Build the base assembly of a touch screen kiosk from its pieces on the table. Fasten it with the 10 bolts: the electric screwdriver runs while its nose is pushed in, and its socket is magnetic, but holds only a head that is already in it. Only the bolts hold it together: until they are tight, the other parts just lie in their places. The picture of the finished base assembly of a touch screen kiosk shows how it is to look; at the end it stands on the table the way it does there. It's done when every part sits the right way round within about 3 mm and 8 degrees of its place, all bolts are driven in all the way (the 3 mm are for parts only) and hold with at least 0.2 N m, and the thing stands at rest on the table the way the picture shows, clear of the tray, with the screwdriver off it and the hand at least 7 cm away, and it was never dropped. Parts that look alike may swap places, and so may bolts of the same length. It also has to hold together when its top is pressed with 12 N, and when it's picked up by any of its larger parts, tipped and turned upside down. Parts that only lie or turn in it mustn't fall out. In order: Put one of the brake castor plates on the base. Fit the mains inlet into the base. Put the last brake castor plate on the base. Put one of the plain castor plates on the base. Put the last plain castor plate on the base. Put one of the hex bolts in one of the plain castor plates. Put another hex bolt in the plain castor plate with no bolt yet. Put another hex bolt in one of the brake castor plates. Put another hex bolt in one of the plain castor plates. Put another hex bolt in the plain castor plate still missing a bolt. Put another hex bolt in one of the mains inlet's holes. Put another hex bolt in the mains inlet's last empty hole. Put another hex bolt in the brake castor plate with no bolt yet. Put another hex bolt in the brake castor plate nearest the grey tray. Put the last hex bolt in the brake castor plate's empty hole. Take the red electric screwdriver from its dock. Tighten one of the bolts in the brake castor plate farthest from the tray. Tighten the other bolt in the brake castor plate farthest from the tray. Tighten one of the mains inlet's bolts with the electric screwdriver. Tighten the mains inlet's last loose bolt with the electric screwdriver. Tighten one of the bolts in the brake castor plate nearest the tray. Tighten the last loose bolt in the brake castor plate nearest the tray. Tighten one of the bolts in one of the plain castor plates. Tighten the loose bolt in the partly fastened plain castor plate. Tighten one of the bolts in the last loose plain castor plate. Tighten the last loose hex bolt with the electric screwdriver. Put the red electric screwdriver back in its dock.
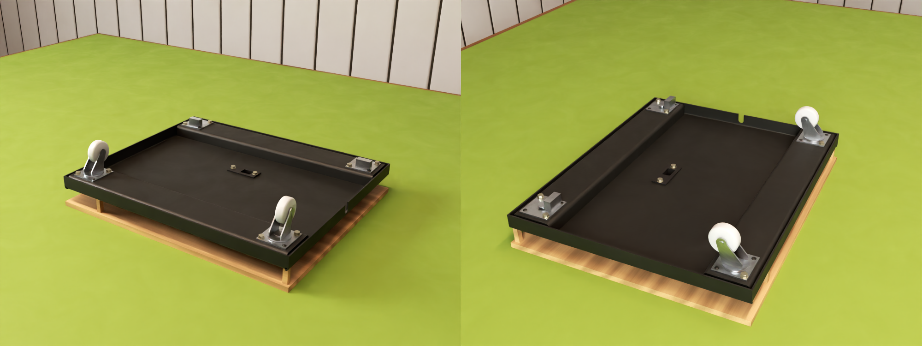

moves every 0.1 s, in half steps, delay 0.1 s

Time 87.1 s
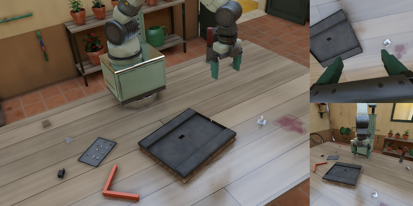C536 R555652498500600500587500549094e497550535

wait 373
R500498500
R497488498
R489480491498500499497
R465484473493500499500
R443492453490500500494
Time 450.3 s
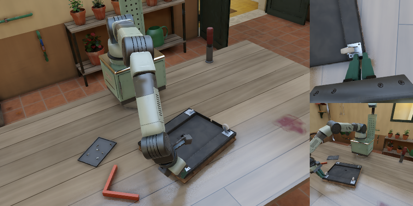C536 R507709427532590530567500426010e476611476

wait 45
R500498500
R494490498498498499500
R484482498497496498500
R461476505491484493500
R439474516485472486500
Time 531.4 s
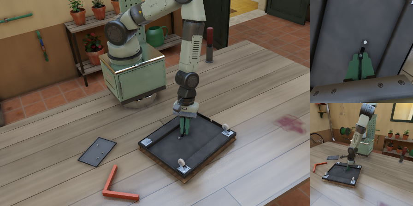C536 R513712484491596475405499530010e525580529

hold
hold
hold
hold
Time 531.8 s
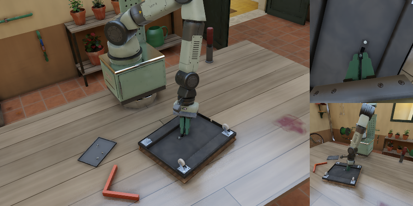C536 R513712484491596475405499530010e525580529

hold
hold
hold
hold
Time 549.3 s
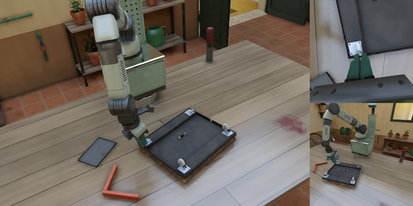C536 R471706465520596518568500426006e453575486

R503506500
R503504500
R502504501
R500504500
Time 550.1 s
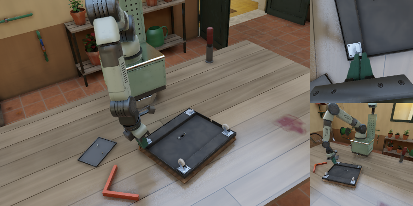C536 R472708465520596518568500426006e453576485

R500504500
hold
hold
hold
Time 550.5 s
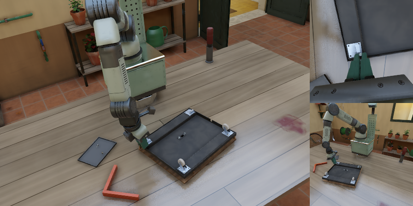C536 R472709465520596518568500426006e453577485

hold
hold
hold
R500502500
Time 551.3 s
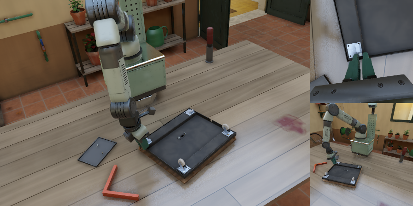C536 R472709465520596518568500426016e453577485

hold
hold
hold
hold
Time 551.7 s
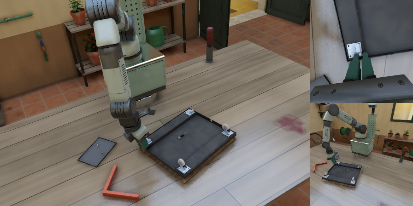C536 R472709465520596518568500426010e453577485

hold
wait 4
Re510498500
hold
hold
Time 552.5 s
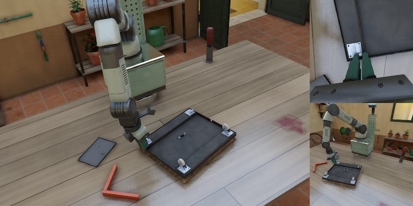C536 R472709465520596518568500426010e454577485

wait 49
R497494498500502500500
R491484495501506498500
R481476495505520494500
R470474497511538489500
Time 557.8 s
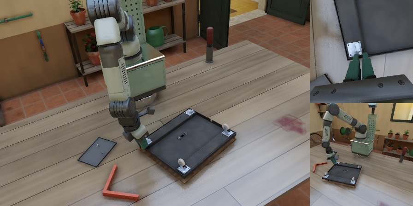C536 R470707465521596518565500424010e451575486

R463478499515550487500
R460482502520554488500
R461486505522556492500
R456490504526556500500
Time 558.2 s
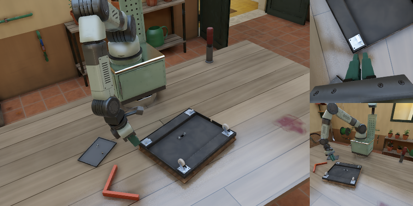C536 R464703465535592519538504408010e441575487

R455494503528554507500
R455496503529554515500
R455496503527552521500
R452496503526550525500
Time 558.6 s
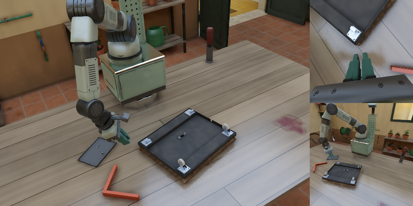C536 R454701465539590521498523403010e439575487

R451500505524546531500
R452504506522544537500
R455504506521544542500
R458504502517540544500
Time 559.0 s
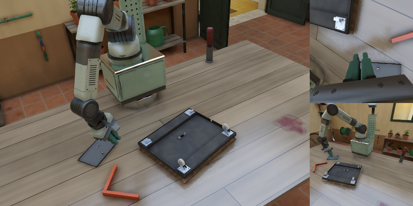C536 R444701466527593525458534416010e448575486

R458506502513538548500
R456508504511536551500
R456508504508534552500
R456510504505532549500
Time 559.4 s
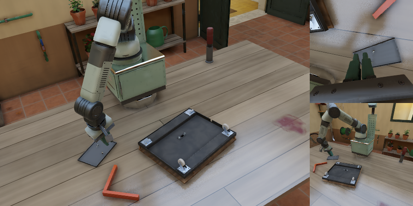C536 R434702467499595531424520439010e468581484

R466512501502526540500
R480516500500516526500
R492516501500506513500
hold
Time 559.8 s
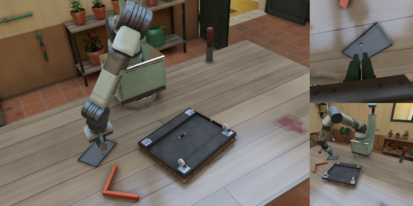C536 R428705467482592534412500452010e478589483

hold
R500500500500500500500
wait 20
R499506502506500502500
R499514502512500507500
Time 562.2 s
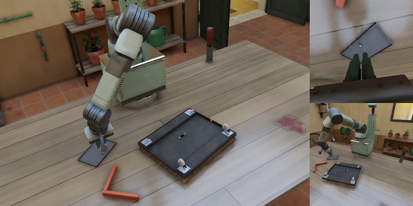C536 R427706468480591535412500452010e478590482

R498524503521500512500
R498530506526500515500
R497534508526502515500
R498534506525500514500
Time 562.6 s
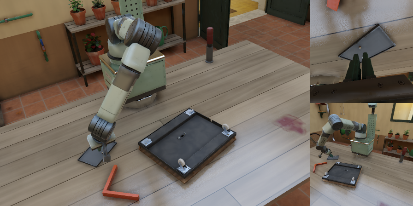C536 R427712469472582550412499453010e483605479

R498526503517500508500
R500520500
hold
R500504500
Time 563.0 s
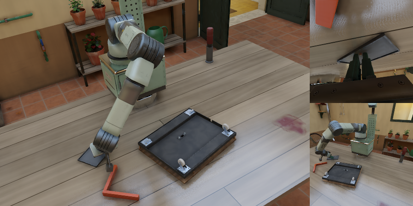C536 R427716469470577556412500453010e483613478

hold
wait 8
R500500500502500501490
hold
hold
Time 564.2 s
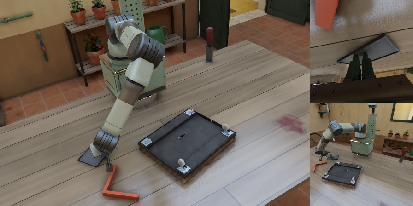C536 R427716469469577557412500453007e483613478

hold
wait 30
R500496500
R502486501497500500500
R508476499491498498500
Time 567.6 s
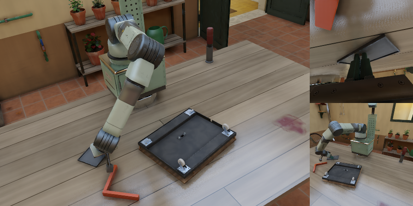C536 R427716469469577557412500453006e484612478

R527470498475492496500
R545466497459486494500
R558468500449484491500
R563474504447484489500
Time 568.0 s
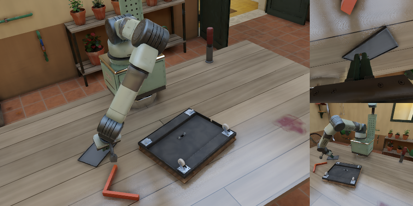C536 R433709469469588536415492447006e490593486

R571478510447484484500
R571480513450484479500
R565480515458484475500
R559480516467486474500
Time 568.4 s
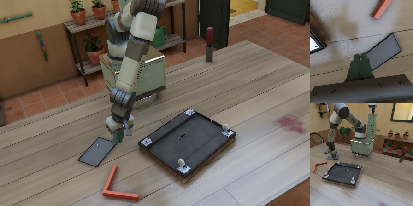C536 R448705471479598498420482443006e479570495

R556482516472488471500e330452499
R556486516476486466500e334480497
R558492517477486462500e345506493
R562502521480486457500
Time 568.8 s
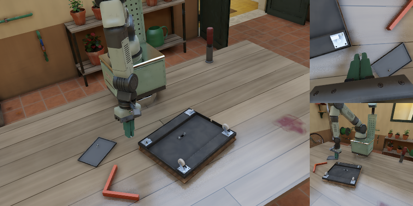C536 R460702475501598478423486438006e447564495

R567510525483486454500
R551516512487490465500
R527520501494496482500
R510518497
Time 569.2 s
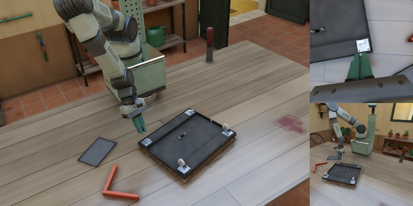C536 R472703478527591468426499433006e425575491

R503508500500500497500
hold
hold
hold
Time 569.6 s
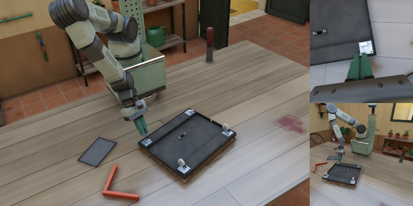C536 R472705478529590468426500433006e424577490

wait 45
R501502498
R502506497
R501510496
R501508496
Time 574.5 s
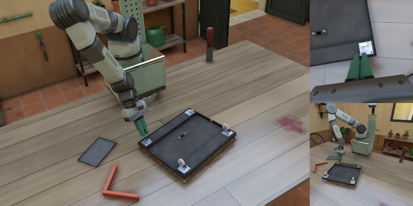C536 R472706477529590468426500433006e424578490

R502506497
R502506497
hold
R500504500
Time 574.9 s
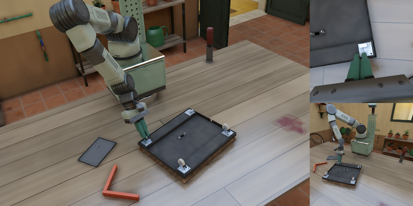C536 R473707477529590468426500433006e424579489

R500504500
R500504500
R500504500
hold
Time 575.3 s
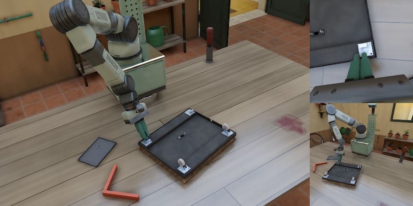C536 R473708477529590468426500433006e424580488

R500506500
hold
hold
hold
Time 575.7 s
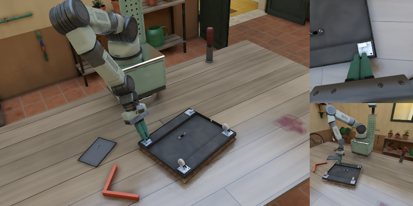C536 R473709477529590468426500433006e424581488

hold
Re468514505
hold
hold
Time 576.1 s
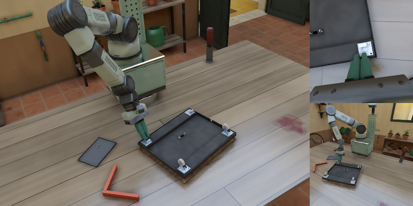C536 R473709477529590468426500433006e420583489

R501500498500500500514
R501500498500500500504
hold
hold
